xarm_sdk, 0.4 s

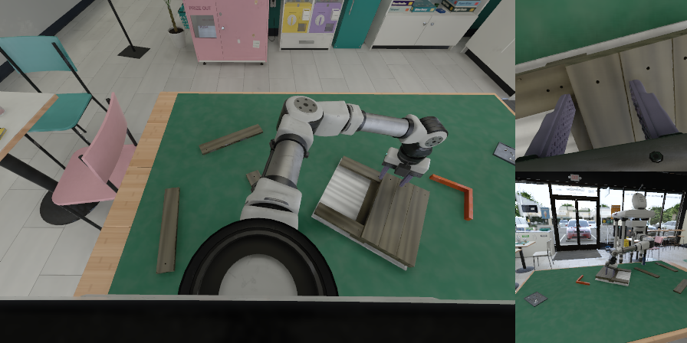R 598 -475 61, -7 -12 -99, -53 -84 14, 56. Base. Camera 239 1 674, 53 0 -85, 1 -100 0
arm.set_servo_cartesian([598.2, -475.0, 61.2, 172.1, -0.3, -32.4])
arm.set_gripper_position(432)
base.move(0.0, 0.0, 0.0)

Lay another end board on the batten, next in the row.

arm.set_servo_cartesian([601.7, -420.5, 87.0, 179.7, -0.3, -26.1])
arm.set_gripper_position(455)
base.move(0.0, -0.2, 0.0)
